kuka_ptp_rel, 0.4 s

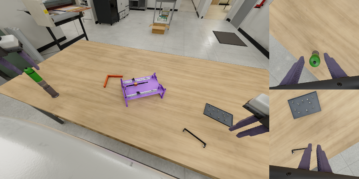R joints 84 73 -82 120 90 -93 89, 380 -329 149, 0 0 -100, -67 -74 0, 17. L joints 107 94 -90 78 -102 96 -148, 350 700 227, 13 17 -98, 77 -64 0, 66. Torso joints 336. Base. Head 18 50. Camera 143 24 541, 61 20 -76, 32 -95 0

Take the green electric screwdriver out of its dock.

L: PTP_REL {A1 -6.24, A2 1.90, A3 -5.38, A4 1.78, A5 2.73, A6 -11.14, A7 1.81}
